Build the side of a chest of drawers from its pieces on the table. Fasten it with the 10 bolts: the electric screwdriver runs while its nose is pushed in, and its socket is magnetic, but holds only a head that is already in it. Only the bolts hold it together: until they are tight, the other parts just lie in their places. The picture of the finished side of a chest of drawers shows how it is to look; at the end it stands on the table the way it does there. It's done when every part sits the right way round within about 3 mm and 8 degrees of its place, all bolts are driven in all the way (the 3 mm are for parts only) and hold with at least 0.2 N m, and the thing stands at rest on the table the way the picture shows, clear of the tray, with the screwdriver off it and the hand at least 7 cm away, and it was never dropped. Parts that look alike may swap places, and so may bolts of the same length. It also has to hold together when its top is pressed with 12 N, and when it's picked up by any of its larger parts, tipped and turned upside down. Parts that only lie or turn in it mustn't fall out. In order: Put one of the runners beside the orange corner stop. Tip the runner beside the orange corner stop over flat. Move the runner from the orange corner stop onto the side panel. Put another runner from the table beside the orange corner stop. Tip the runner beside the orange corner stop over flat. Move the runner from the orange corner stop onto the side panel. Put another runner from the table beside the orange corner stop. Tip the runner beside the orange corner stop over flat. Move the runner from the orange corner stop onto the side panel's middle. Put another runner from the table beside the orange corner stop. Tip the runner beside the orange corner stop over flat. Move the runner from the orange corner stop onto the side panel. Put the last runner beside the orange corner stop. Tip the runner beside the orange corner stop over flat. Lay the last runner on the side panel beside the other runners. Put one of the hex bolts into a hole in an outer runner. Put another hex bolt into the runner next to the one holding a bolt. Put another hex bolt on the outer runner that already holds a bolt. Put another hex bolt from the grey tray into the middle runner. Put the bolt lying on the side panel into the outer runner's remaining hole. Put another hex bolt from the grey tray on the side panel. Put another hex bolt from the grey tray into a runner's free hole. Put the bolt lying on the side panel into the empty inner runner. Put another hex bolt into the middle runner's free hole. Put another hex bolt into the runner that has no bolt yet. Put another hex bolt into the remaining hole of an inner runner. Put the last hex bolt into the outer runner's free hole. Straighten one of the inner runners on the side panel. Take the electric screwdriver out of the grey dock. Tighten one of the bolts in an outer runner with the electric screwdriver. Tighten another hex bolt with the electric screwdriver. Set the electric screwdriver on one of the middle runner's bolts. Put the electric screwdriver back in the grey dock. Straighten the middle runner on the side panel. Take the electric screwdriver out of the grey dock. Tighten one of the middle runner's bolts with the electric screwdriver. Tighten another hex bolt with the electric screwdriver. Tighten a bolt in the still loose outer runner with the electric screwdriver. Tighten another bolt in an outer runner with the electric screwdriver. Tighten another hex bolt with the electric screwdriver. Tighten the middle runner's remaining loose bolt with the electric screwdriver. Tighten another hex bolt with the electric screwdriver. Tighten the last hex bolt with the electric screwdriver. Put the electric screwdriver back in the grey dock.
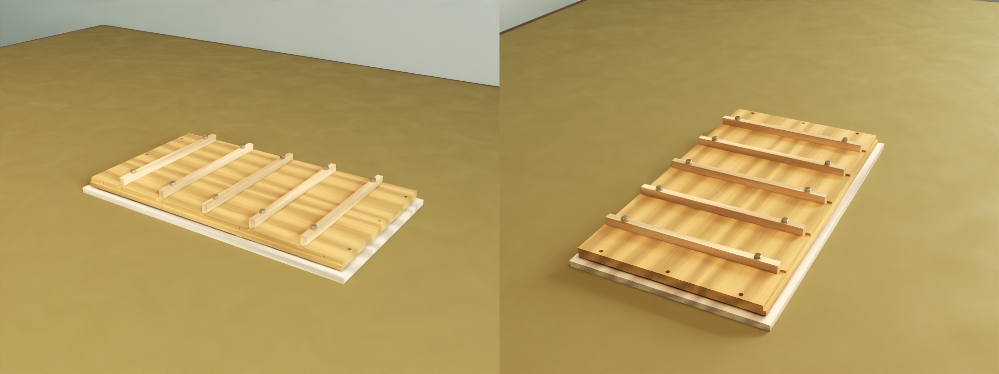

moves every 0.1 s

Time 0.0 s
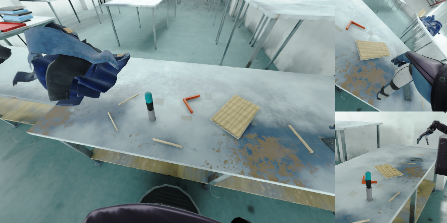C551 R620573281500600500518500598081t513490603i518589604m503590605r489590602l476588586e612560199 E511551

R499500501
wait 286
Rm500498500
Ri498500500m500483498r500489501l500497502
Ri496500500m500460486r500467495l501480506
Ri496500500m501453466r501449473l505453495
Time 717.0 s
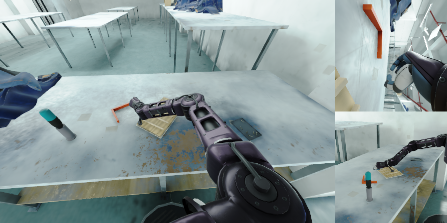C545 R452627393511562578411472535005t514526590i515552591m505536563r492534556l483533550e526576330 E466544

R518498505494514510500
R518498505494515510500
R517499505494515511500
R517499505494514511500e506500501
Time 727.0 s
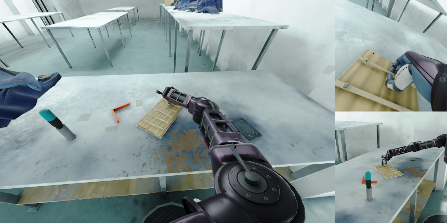C545 R506639409482597513559500580000t515529590i516545592m505536563r492534556l482533550e537582328 E466544

Rt500504499m500500498l500500498
Rm500500497r500500497
Rl500500498
Rm500500498l500501499
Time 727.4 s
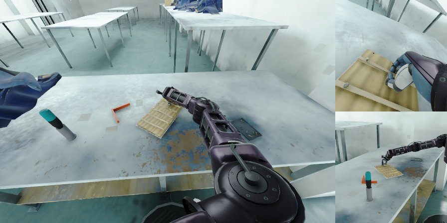C545 R506639409482597513559500581000t514531590i516545591m505536560r492534553l482533548e537582328 E466544

Rr500500499l500501499
hold
Rt500501500i500501500
R499498499t500499500m500500501r500500501l500499500
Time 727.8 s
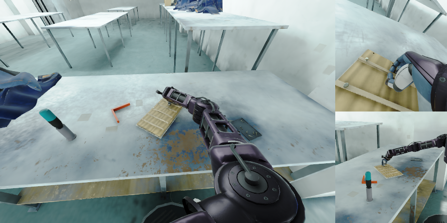C545 R506639409482597513559500580000t514531590i516545591m505536559r492534552l482534547e537582328 E466544

Rt500498500i499504500l500499501
hold
Rt500499500m500500502r500500502l500500502
hold
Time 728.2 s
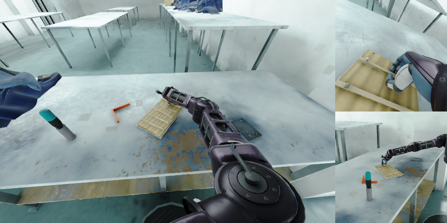C545 R506639409482597513559500580001t514529590i515549591m505536560r492534553l482533548e537581328 E466544

R500498499m500500502r500500502
Rl500500501
hold
R499499499i500500501
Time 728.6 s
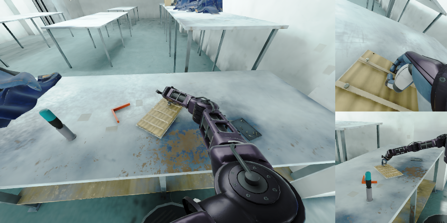C545 R506639409482597513559500580001t514529590i515549591m506536562r492534555l482533550e537581328 E466544

hold
hold
hold
hold
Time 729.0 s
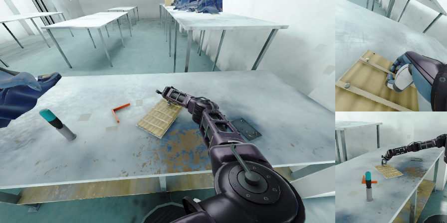C545 R506639409482597513559500581001t514529590i515549592m505536562r492534555l482533550e537581328 E466544

hold
hold
Rt501498500i500503499
hold
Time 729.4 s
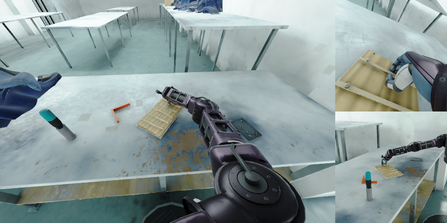C545 R506639409482597513559500581002t514529590i515550592m505536562r492534555l482533550e537581328 E466544

hold
hold
R500497499
R500494499
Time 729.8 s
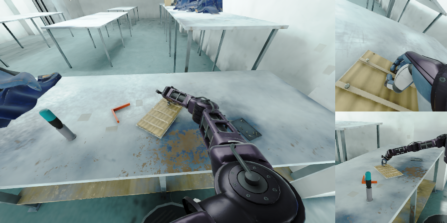C545 R506638409482597513559500580004t515527590i515552591m505536562r492534555l482533550e537581328 E466544

R500490499
R500485498500499500500
R500481498500498500500e510489503
R500478499500497500500
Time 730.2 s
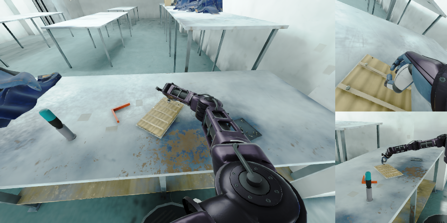C545 R506633409482597513558500581004t515527590i515552591m505536562r492534555l482533550e540578329 E466544

R499478500500497500500
R499481499500498500500
R499487498500498500500
hold
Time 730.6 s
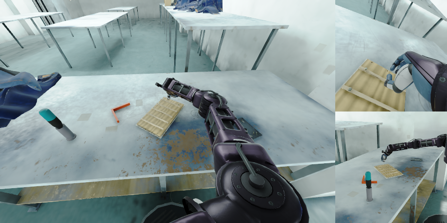C545 R506625409481598512555500584005t515527590i515552591m505536562r492534555l482533550e542575329 E466544

hold
hold
hold
hold
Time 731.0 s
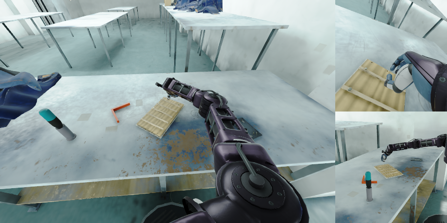C545 R506625409481597512555500584005t515527590i515552591m505536562r492534555l482533550e542575329 E466544

hold
hold
hold
hold
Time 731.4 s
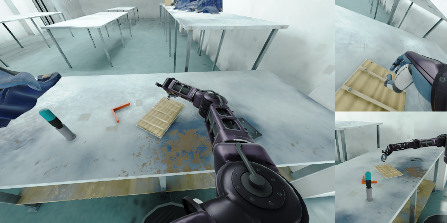C545 R506626409481597512555500584005t515527590i515552591m505536562r492534555l482533550e542575329 E466544

hold
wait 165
Re498508498
Re497515496
Re496518496
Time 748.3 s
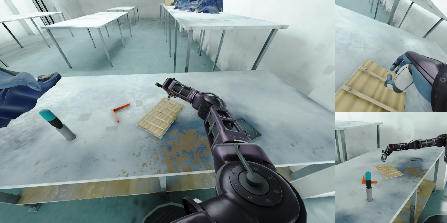C545 R506626409481597512555500584004t515527590i515552591m505536562r492534555l482533550e542578329 E466544

Re495518496
Re493517495
Re492516495
Re491516495
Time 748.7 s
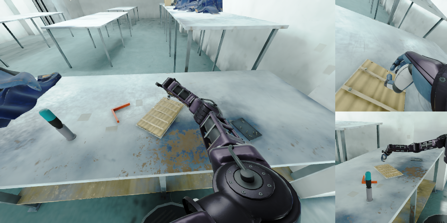C545 R506625409481597512555500584004t515527590i515552591m505536562r492534555l482533550e539585326 E466544

Re489516494
R499499499e487515494
Re487513495
hold
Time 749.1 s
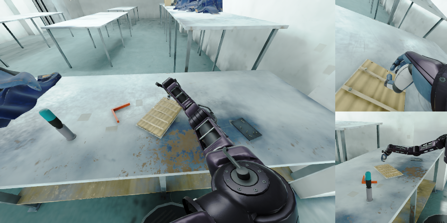C545 R506625409481597512555501584005t515527590i515552591m505536562r492534555l482533550e534591324 E466544

hold
R500499499
hold
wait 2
B499498503
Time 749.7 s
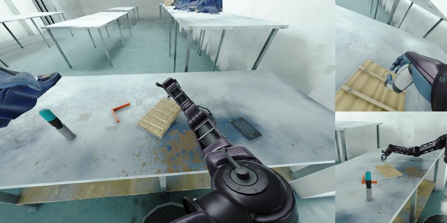C545 R506626409481597512555500584005t515527590i515552591m505536562r492534555l482533550e534591324 E466544

B494491516
B488481533
B484474546
B483472549
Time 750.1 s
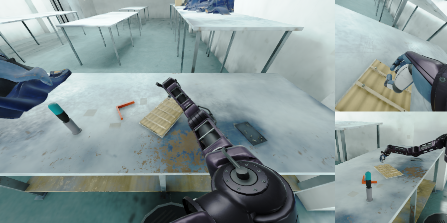C545 R506625409481597512555500584005t515527590i515552591m505536562r492534555l482533550e535591324 E466544

B485476543
B490485528
B495493514
B492491517
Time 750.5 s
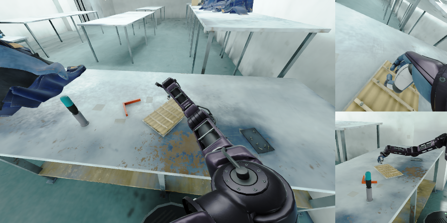C545 R505625409481597512555500584005t515527590i515552591m505536562r492534555l482533550e533591324 E466544

B485483533
B479475547
B478474549
B481479541
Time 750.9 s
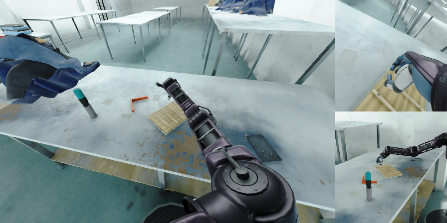C545 R506625409481597512555500584005t515527590i515552591m505536562r492534555l482533550e534591324 E466544

B489488525
B494494514
B491493519
B482486536
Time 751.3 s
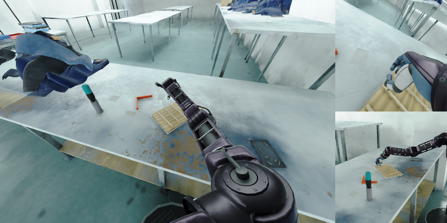C545 R506626409482598512555500584005t515527590i515552591m505536562r492534555l482533550e535591323 E466544

B476480548
B474479551
B478483543
B486490528
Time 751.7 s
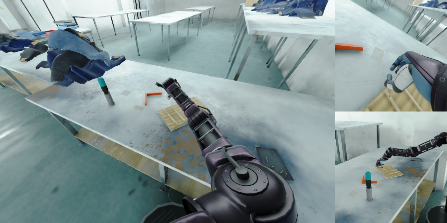C545 R505625409481597512555500584005t515527590i515552591m505536562r492534555l482533550e533591324 E466544

hold
hold
hold
hold
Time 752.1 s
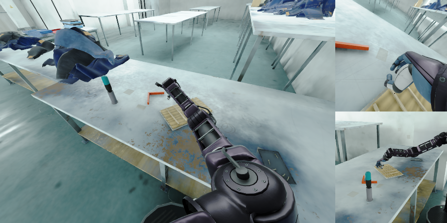C545 R506625409481598512555500584005t515527590i515552591m505536562r492534555l482533550e534591324 E466544

hold
hold
hold
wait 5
R502499498500499500500
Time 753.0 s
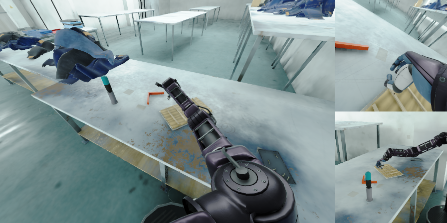C545 R506625409481597512555500584005t515527590i515552591m505536562r492534555l482533550e534591324 E466544

R510499496499496500500
R520500493499494500500
R529500492499491501500
R535500491498489501500
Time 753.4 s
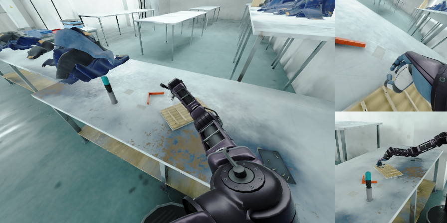C545 R513626407480598509548502588005t515527590i515552591m505536562r492534555l482533550e543593322 E466544

R540501490497487501500
R544501489497485500500
R546499489497485501500
R547499489497485501500
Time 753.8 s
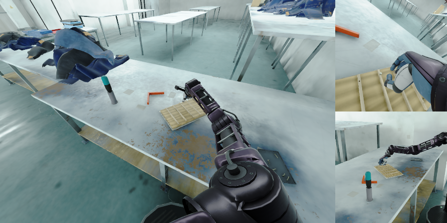C545 R531626403478598501529506596005t515527590i515552591m505536562r492534555l482533550e560592317 E466544

R546499489497485501500
R546500489497485500500
R547500489497485500500
R547501490496485501500
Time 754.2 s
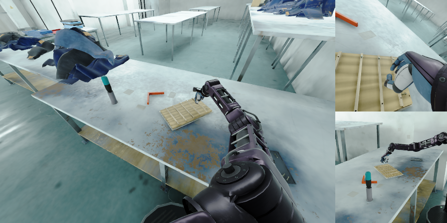C545 R548627399478597493510510599005t515527590i515552591m505536562r492534555l482533550e572587313 E466544

R545501491496486501500
R539502491497487501500
R533504492498489500500
R527507493498491500500
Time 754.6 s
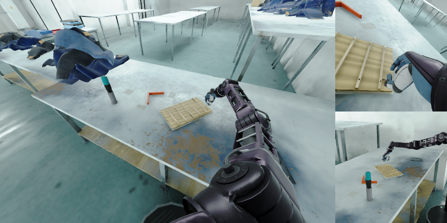C545 R566628395479596484490514599005t515527590i515552591m505536562r492534555l482533550e575583312 E466544

R518510494499494499500
R509511496499496499500
R503510497
R500508498
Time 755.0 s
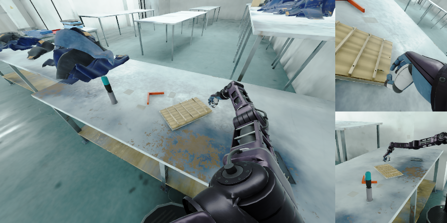C545 R573632394480596481482516597005t515527590i515552591m505536562r492534555l482533550e573582314 E466544

R499505498
hold
hold
hold
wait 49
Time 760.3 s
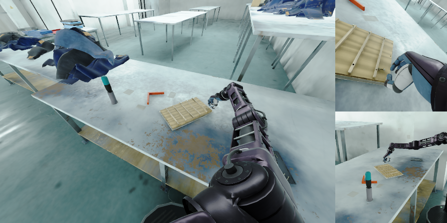C545 R573634394480596481482516597005t515527590i515552591m505536562r492534555l482533550e573583314 E466544

R498499499501500500500i500499500
R495501499503498501500
R492502499505497501500
R490503499507495501500
